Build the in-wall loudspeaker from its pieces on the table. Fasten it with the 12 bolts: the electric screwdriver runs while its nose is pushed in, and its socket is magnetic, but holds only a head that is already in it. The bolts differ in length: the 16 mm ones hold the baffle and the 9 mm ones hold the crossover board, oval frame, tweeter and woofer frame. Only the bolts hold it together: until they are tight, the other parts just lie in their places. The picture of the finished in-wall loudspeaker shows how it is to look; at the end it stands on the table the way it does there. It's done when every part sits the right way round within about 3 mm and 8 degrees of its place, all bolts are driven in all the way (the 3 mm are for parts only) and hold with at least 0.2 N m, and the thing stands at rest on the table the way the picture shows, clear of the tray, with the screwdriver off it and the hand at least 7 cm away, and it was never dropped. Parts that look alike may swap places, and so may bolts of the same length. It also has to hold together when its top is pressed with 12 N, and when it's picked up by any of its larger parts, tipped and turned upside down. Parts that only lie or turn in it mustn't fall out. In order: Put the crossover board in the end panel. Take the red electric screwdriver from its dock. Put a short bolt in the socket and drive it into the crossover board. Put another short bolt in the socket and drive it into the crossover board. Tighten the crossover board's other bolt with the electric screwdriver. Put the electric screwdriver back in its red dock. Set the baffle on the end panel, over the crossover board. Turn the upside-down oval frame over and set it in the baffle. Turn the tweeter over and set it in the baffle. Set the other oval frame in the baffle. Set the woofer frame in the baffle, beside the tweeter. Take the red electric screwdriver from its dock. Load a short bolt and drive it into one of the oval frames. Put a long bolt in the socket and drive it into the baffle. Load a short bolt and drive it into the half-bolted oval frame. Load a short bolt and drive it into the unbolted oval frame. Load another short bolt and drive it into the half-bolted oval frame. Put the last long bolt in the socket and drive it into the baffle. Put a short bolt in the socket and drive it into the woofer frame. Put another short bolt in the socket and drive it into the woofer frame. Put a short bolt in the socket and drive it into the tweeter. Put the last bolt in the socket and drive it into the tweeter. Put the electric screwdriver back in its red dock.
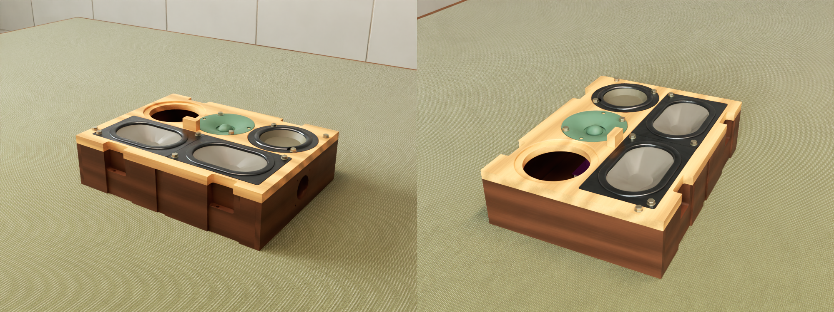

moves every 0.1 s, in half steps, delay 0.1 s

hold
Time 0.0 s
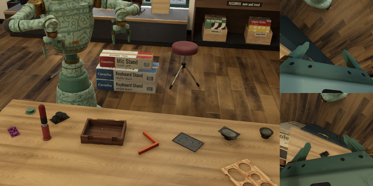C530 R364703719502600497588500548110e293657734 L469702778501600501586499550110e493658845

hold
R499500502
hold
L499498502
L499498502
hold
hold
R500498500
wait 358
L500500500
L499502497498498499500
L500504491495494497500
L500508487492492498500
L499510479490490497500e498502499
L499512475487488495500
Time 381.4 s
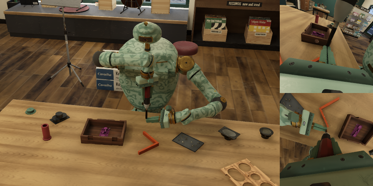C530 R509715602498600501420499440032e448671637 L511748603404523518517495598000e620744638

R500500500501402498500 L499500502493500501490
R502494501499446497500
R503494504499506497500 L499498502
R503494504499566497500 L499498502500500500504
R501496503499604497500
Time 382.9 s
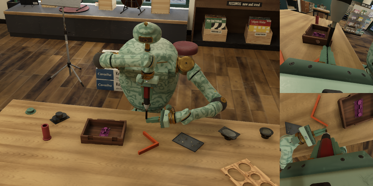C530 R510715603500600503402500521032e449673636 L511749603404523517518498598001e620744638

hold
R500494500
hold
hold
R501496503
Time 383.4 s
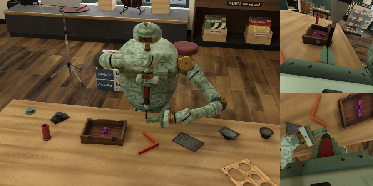C530 R510715603500600503402500521032e449673636 L511748603404523517517498598001e620744638

hold
hold
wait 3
R499494502
hold
hold
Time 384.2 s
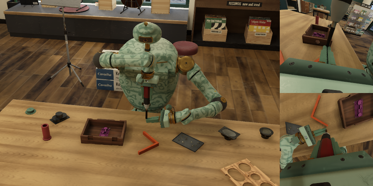C530 R510715603501600502402500521032e448673636 L511748603404523517518498598001e620744638

hold
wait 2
L499500502500500500514
L499500502500500500509
hold
hold
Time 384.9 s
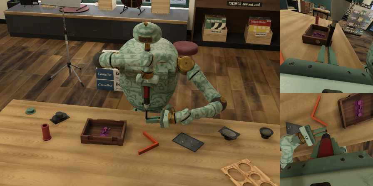C530 R510715603501600502402500521032e448673636 L511749603404523517518498598010e620744638

L502498501
hold
hold
hold
hold
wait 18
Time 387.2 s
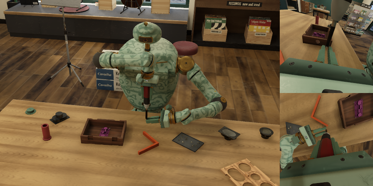C530 R510715603500600502402500521032e448673636 L511749603404523517518498598010e620744638

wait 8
R501492503
R499488502 L504498502
R493484501499496502500 L507498499
R481486497499486502500 L505498498499500497500
R459492492500472500500 L498498495499500493500
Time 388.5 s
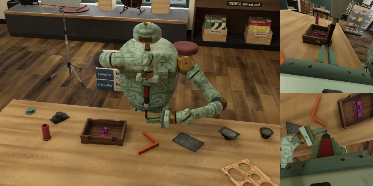C530 R509713603500600502402500520032e448672636 L512748603404523518518498598010e620744638

R437498488500458500500 L485500490497500487500
R415504481500444500500 L464502486497498480500
R405510480500436500500 L449502485498498474497
R398514479500434500500 L438504481498496470500
R400516480500434500500 L431506480495496466497
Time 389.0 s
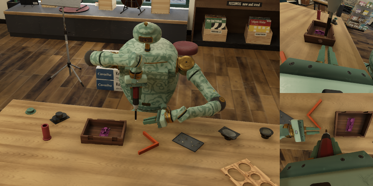C530 R489715598499600502403500474032e431672640 L504749599409538516517497599005e612738628

R403512479500434500500 L430506478495496466500
R405510478500434500500 L433506477496494464500
R405508478500434500500 L432504479496494464500
R405510480499434502500 L436502481495494466500
R403510479499434502500 L444502482494496472500
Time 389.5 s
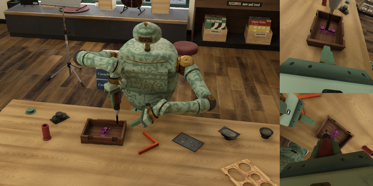C530 R467719592499600502430500428032e419673645 L487751594423562512512496599000e596728616

R409510480500436500500 L455504486494496477500
R424510486500446500500 L469504491496498482500
R442508490500460500500 L480504494497498489500
R466506496499476502500 L491504500
R487504500499490502500 L499504502
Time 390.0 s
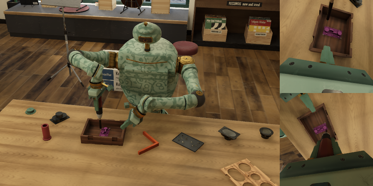C530 R445722586498600501476500403032e410675651 L476753590436577508509498600000e579719611

R499502502
L502500501
hold
hold
hold
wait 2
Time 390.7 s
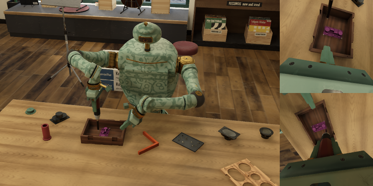C530 R444723586497600500478500402032e409675651 L476754590436576507509498600000e579720611

hold
hold
hold
hold
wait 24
R499500502498498499500
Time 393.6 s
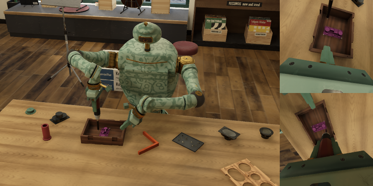C530 R444723586497600500478500402032e409675651 L476754590436576507509498600000e579720611

R499508502
R498522504501500498500
R499536502
R499544502
R499538502
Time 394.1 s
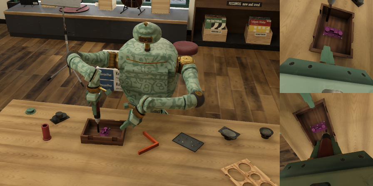C530 R444730586498600500479500402032e408678651 L476754590436576507509498600000e579720611

R501524503
hold
hold
hold
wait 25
R501500503
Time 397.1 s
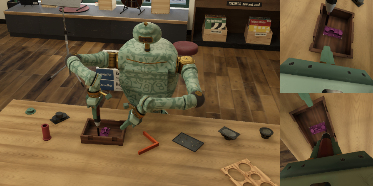C530 R444735586498600500479500402032e407681650 L476754590436576507509498600000e579720611

R501504503
R499506502
R499506502
R499504502
hold
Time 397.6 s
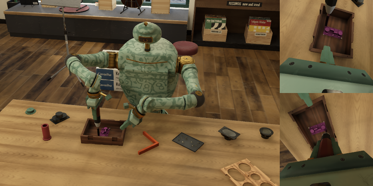C530 R444736587498600500479500402032e406682650 L476754590436576507509498600000e579720611

hold
hold
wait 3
R496502498
hold
R504502505
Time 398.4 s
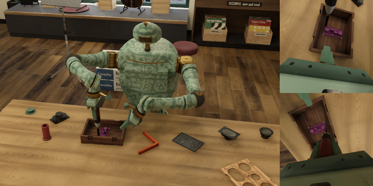C530 R444736586499600500479500402032e406682650 L476754590436576507509498600000e579720611

R507500508
R498500504
R491500500
R496502500
R504502502499500502500
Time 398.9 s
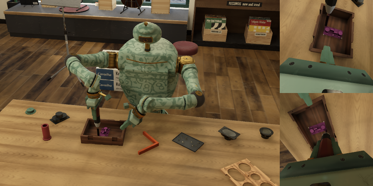C530 R443736586499600500479500402032e406682651 L476754590436576507509498600000e579720611

hold
hold
hold
hold
hold
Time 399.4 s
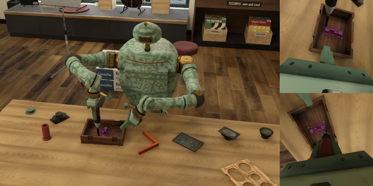C530 R444736587498600500479499402032e406682650 L476754590436576507509498600000e579720611

hold
hold
hold
hold
hold
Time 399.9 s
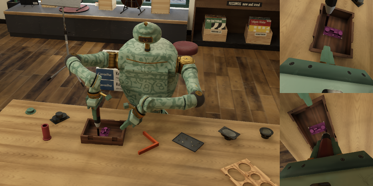C530 R444736587498600500479499402032e406682650 L476754590436576507509498600000e579720611

hold
hold
hold
hold
hold
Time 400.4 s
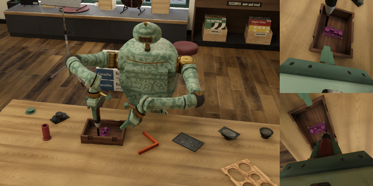C530 R444736587498600500479499402032e406682650 L476754590436576507509498600000e579720611

hold
hold
hold
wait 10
R507500499
R513500496
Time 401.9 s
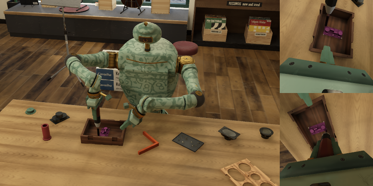C530 R444736587498600500478499402032e406682650 L476754590436576507509498600000e579720611

R509500500
R496498507
R495494506
R502494496
hold
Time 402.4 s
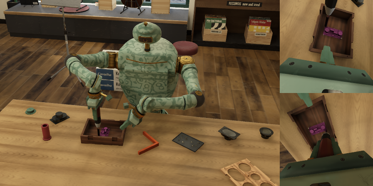C530 R444737586498600499479499402032e406682650 L476754590436577507509498600000e579720611

R504496502
hold
hold
hold
hold
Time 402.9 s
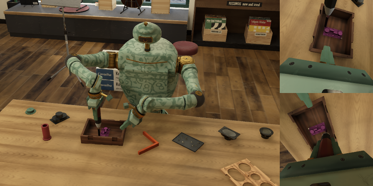C530 R445737586498600500479499402032e407682650 L476754590436576507509498600000e579720611

hold
hold
hold
hold
R501500503
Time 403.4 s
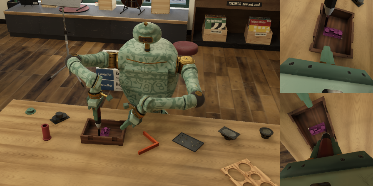C530 R445737586498600500479499402032e407682650 L476754590436576507509498600000e579720611

R501502503
R499502502
R495500502
R496500503
R504500500
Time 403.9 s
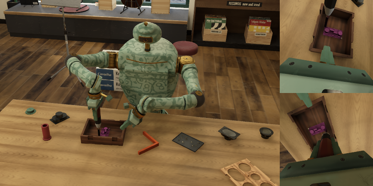C530 R444737586498600500479499402032e406682650 L476754590436576507509498600000e579720611

R509498500
R502500505
R497500505
R500500500
R503500495
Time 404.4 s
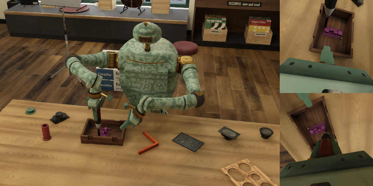C530 R445737586498600499479498402032e406682650 L476754590436576507509498600000e579720611

R503500499
R501500503
R500500504
hold
hold
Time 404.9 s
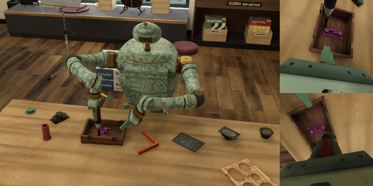C530 R445737586498600499479499402032e407682650 L476754590436576507509498600000e579720611

hold
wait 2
R502506501 L499502502
R502510501 L499506502
R502512501 L502510501
R502512501 L502514501
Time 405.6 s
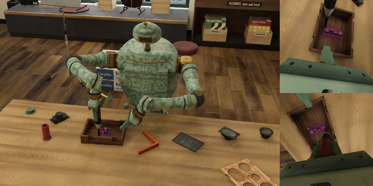C530 R445738586498600499479499402032e407683650 L476754590436576507509498600000e579720611

L500512500
R499510502 L500510500501500503500
L500506500
L500506500
R502510501 L498506499
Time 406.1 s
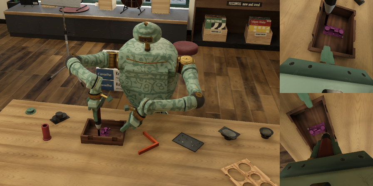C530 R445738586498600499479499402032e406683650 L476757590435576508509498600000e580722612

R500512500 L498508499
hold
hold
R500512500
hold
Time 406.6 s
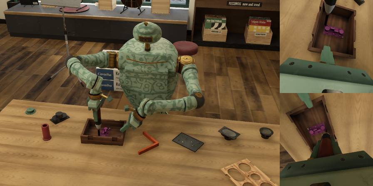C530 R445739586498600499479499402032e406683650 L476758590435575507509498600000e580723612

hold
hold
R499512502
hold
R500512500
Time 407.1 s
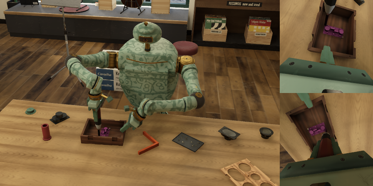C530 R445739586498600499479498402032e406683650 L476758590435575507509498600000e580723612

hold
hold
hold
hold
hold
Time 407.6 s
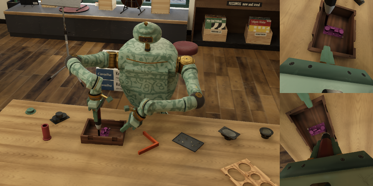C530 R445739586498600499479499402032e406683650 L476758590435575507509498600000e580723612

hold
hold
hold
hold
hold
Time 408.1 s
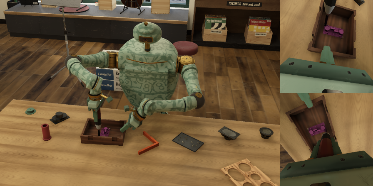C530 R445739586498600499479499402032e406683650 L476758590435575508509498600000e580723612

hold
hold
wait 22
R500508500
R500502500
R500492500
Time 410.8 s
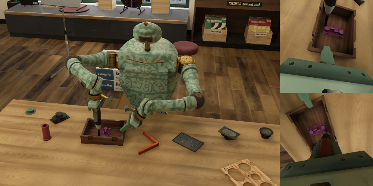C530 R445739586498600499479499402032e406684650 L476758590435575508509498600000e580723612

R502480501
R504472506
R511460517
R518468531
R527482548
